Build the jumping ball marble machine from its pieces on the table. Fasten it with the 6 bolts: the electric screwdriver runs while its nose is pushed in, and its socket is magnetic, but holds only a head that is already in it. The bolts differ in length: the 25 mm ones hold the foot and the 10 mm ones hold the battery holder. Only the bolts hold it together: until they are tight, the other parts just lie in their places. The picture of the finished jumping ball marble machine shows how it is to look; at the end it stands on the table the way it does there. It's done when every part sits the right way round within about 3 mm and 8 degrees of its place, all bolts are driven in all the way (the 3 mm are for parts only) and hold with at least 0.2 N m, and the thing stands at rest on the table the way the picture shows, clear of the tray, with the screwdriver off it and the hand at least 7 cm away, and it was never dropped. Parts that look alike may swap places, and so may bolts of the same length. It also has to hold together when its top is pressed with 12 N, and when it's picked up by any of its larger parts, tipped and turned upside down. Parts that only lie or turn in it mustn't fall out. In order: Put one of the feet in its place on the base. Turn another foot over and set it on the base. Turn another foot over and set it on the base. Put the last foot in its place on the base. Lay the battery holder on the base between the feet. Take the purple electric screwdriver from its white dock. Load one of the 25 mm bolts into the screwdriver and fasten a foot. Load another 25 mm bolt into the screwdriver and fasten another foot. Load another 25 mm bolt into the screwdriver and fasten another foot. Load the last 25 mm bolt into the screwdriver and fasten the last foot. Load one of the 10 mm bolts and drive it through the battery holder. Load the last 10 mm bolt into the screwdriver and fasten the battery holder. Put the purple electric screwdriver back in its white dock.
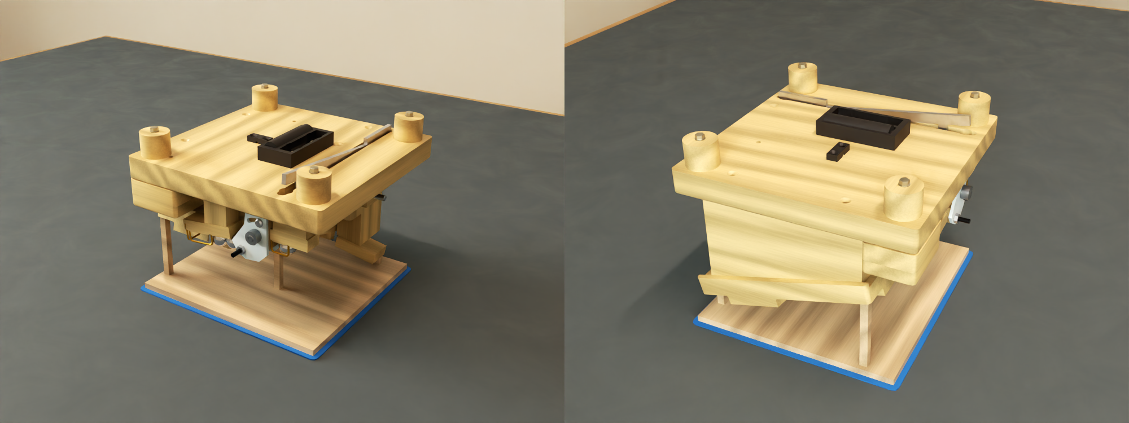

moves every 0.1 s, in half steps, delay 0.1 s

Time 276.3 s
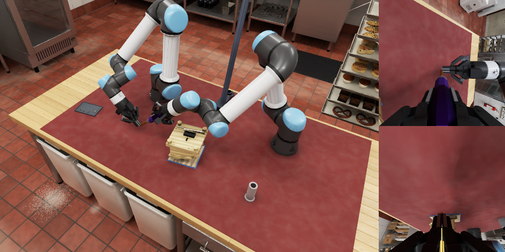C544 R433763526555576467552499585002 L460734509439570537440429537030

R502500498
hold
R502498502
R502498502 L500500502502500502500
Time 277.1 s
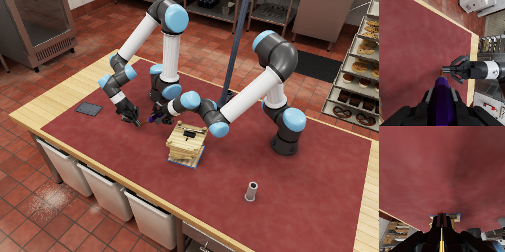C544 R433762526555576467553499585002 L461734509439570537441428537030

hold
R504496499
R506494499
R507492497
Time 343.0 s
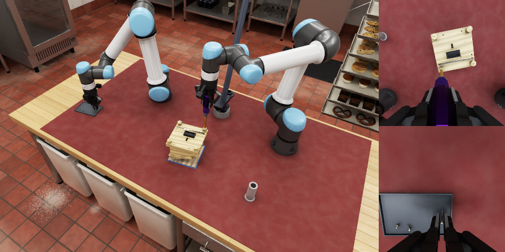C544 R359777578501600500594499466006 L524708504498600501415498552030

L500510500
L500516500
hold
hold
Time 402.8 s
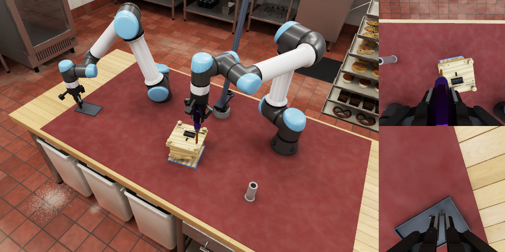C544 R335776580501600500439500579009 L512702472499600501415498553030

hold
L500500500
L500502500
hold
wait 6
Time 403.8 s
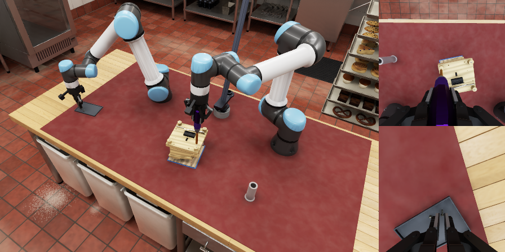C544 R335776580501600500439500579009 L512703472499600501415498553030

L500500500
L500502500
L500504500
L498506500
L500506500
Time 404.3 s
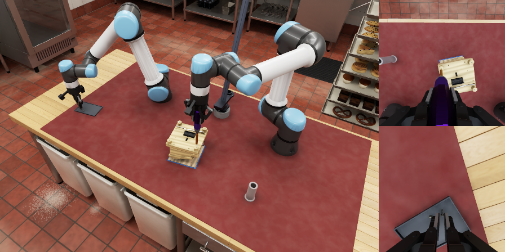C544 R335776580501600500439500579009 L512704472499600501415498553030

L500498500
hold
hold
hold
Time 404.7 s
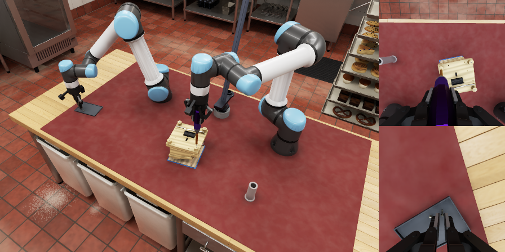C544 R335776580501600500439500579009 L512703472499600501415498553030

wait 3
L500496500
L500492500
L500490500
hold
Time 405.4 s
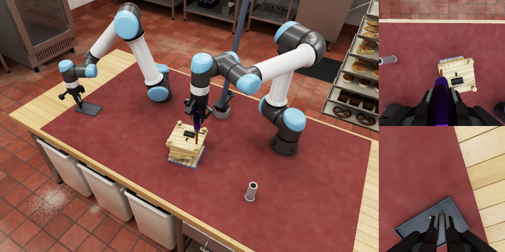C544 R335776580501600500439500579009 L512702472499600501415498553030

hold
hold
hold
hold
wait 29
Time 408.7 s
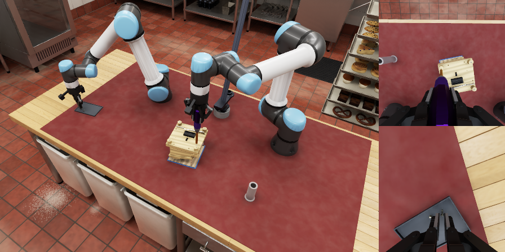C544 R335776580501600500439500579009 L512702472499600501415498553030

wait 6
L500500500
hold
L500500500
hold
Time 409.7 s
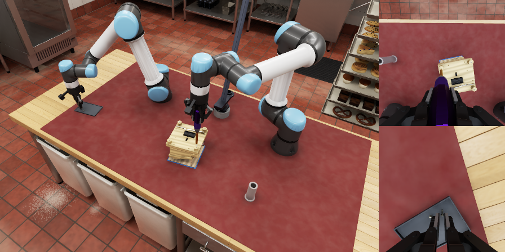C544 R335776580501600500439500579009 L512703472499600501415498553030

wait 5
L500500500
L500504500
L500506500
L500504500
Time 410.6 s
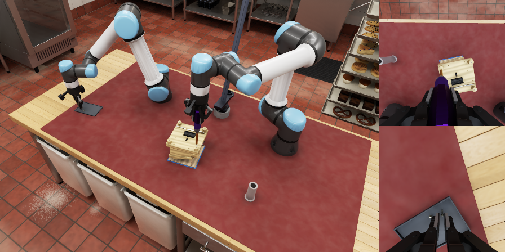C544 R335776580501600500439500579009 L512703472499600501415498553030

L500498500
hold
hold
hold
hold
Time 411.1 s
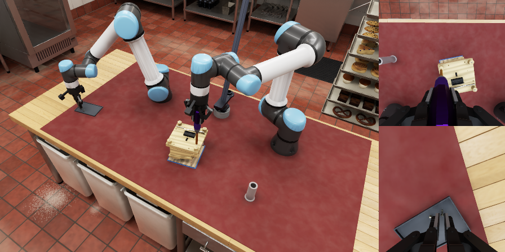C544 R335776580501600500439500579009 L512703472499600501415498553030

hold
hold
hold
hold
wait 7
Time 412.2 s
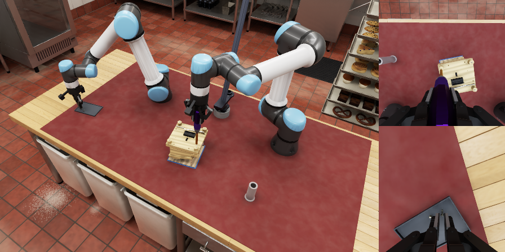C544 R335776580501600500439500579009 L512703472499600501415498553030

hold
hold
hold
hold
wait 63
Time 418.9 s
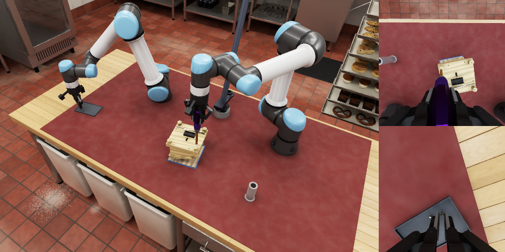C544 R335776580501600500439500579009 L512703472499600501415498553030

hold
L500496500
L500492500
L500490500
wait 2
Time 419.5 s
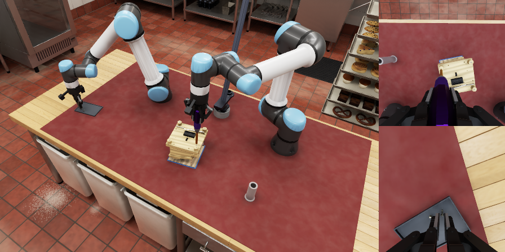C544 R335776580501600500439500579009 L512702472499600501415498553030

hold
hold
hold
hold
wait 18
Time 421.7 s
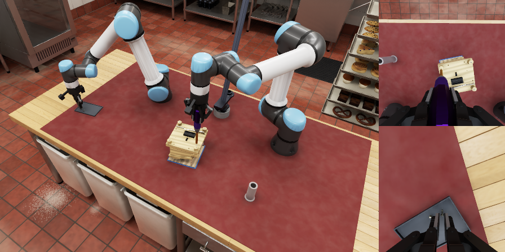C544 R335776580501600500439500579009 L512702472499600501415498553030

hold
hold
hold
hold
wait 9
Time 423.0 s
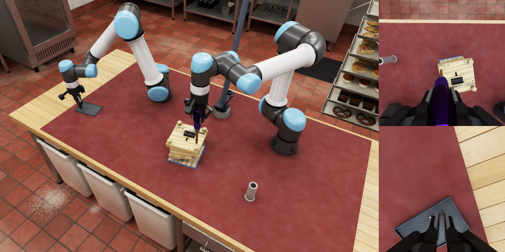C544 R335776580501600500439500579009 L512702472499600501415498553030

hold
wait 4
L500500498
L498502498
hold
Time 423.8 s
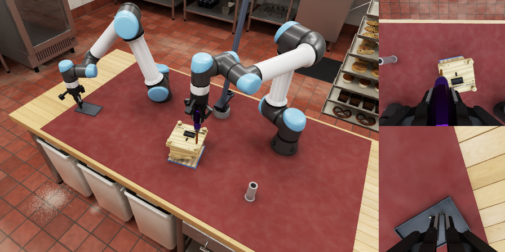C544 R335776580501600500439500579009 L512703471499600501415498553030

hold
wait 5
L500502500
L500504500
L500506500
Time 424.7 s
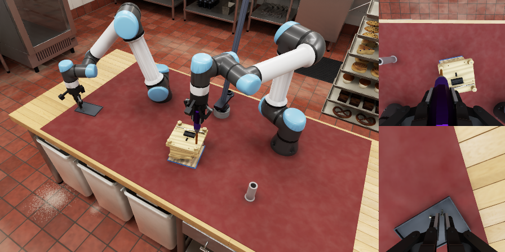C544 R335776580501600500439500579009 L512703471499600501415498553030

L500504500
L500504500
L500504500
L500504500
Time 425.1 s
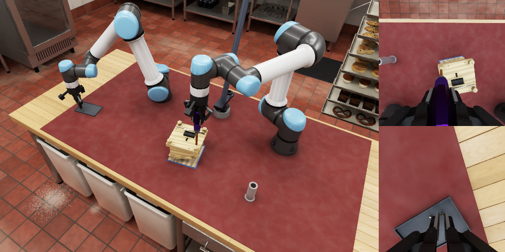C544 R335776580501600500439500579009 L512705471499600501415498553030

L500504500
L500504500
L500506500
L498506500
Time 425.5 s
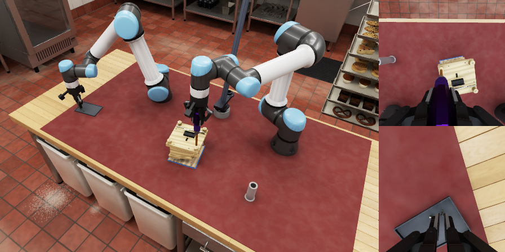C544 R335776580501600500439500579009 L512706471499600501415498553030

L498504500
L500504500
L500504500
L500504500
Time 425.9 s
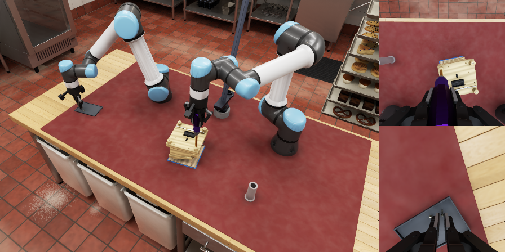C544 R335776580501600500439500579009 L511708471499600502415498553030

L500504500
L500504500
L500498500
hold
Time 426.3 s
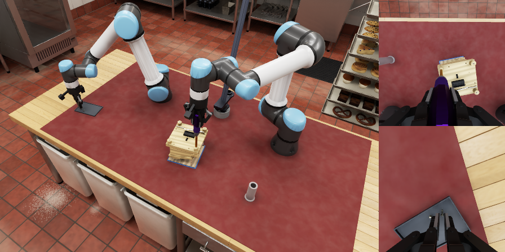C544 R335776580501600500439500579009 L511708471499600501415498553030

hold
hold
hold
hold
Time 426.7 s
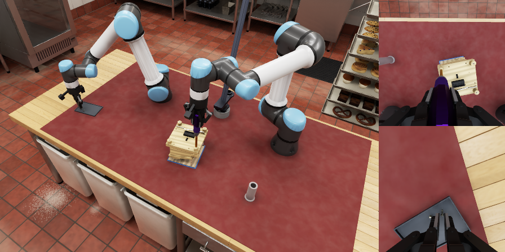C544 R335776580501600500439500579009 L511708471499600501415498553030

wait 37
L500502500
L500508500
L500516500
hold
L500510500
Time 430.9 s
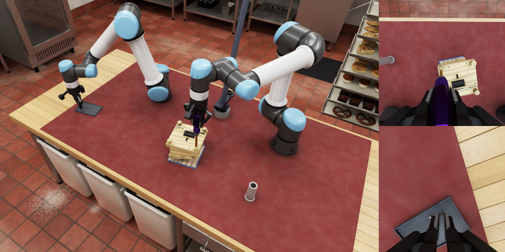C544 R335776580501600500439500579009 L511709471499600501415498553030

hold
L500508500
hold
hold
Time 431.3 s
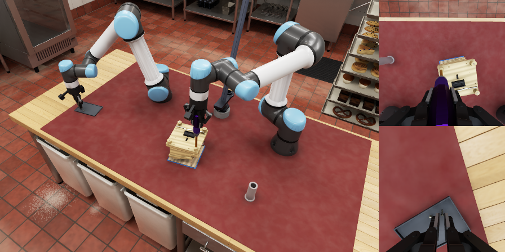C544 R335776580501600500439500579009 L511709471499600502415498553030

L500510500
hold
hold
hold
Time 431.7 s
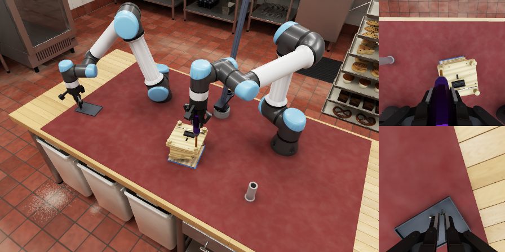C544 R335776580501600500439500579009 L511709471499600502415498553030

hold
hold
hold
hold
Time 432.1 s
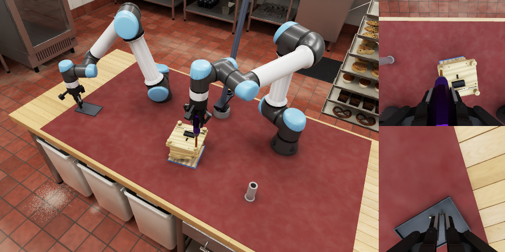C544 R335776580501600500439500579009 L511709471499600502415498553030

L500510500
hold
hold
hold
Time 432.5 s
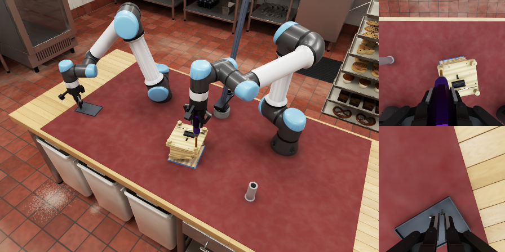C544 R335776580501600500439500579009 L511710471499600502415498553030

hold
hold
hold
hold
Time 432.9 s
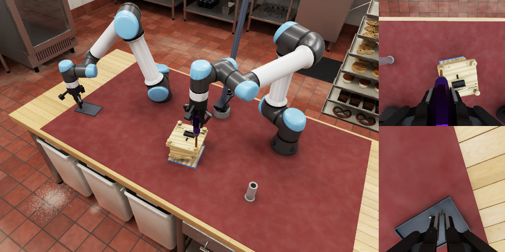C544 R335776580501600500439500579009 L511710471499600502415498553030

R500502500
R498508500500496500500 L502510500
R496514499
R498510500500498500500 L500508500
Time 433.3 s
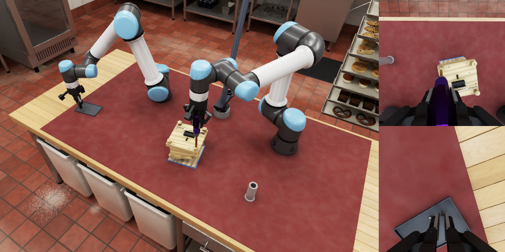C544 R335777580501600500437501578009 L511710471499600502415498553030

hold
L500510500
hold
hold
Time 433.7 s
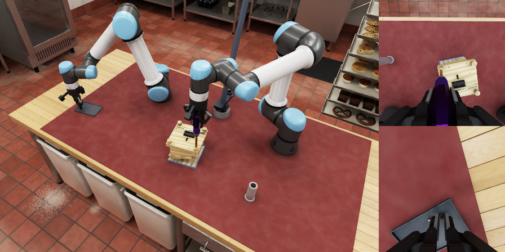C544 R334778580501600500437501578009 L511710471499600502415498553030

hold
hold
R500502500
R500504500
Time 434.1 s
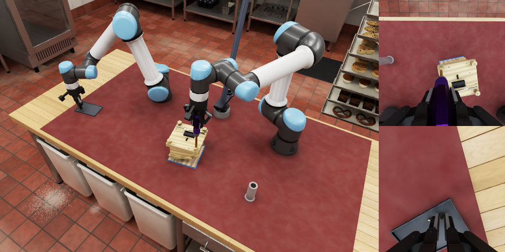C544 R334778580501600500437501578009 L511710471499600502415498553030

R500504500 L500510500
R500504498
R498504500
R498504500
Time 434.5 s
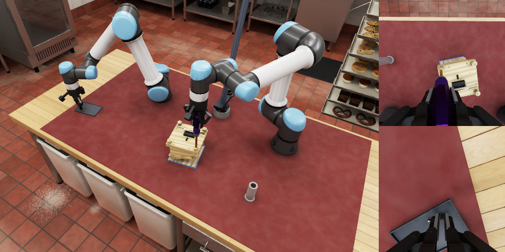C544 R334779579501600500437501578009 L511710471499600502415498553030

hold
R500500500
hold
hold
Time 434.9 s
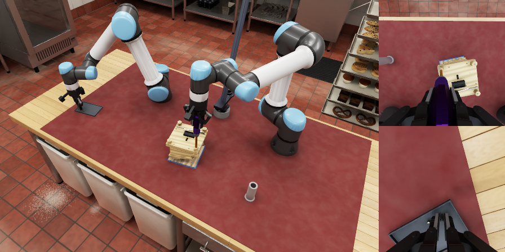C544 R334779580501600500437501578009 L511710471499600502415498553030

L500510500
hold
R500500500500500500503
R500500500500500500503
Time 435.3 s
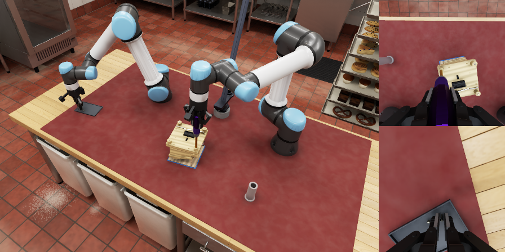C544 R334779580501600500437501578009 L511711471499600502415498553030

R500500500500500500494
hold
hold
R500502500500500500497
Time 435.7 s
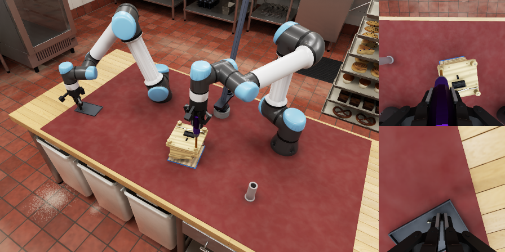C544 R334779580501600500437500578005 L511711471499600502415498553030

hold
L500510500
R502506500500500500507
hold
